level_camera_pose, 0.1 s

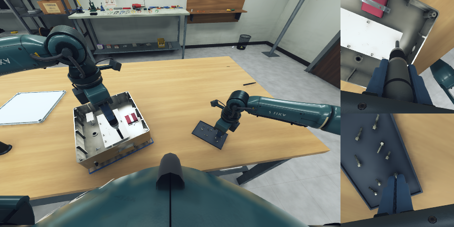R 234 497 317, 0 100 0, 71 0 70, 2. L -207 303 273, 1 100 0, 64 0 -76, 29. Base. Head 0 48. Camera 512, 0 74 67, 100 0 0
R559624329500600500571500570002 L448576318501600500564500424029 B500500500 E500500

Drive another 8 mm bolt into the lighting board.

R559625329500600500571500570000 L448576318501600500564500424016
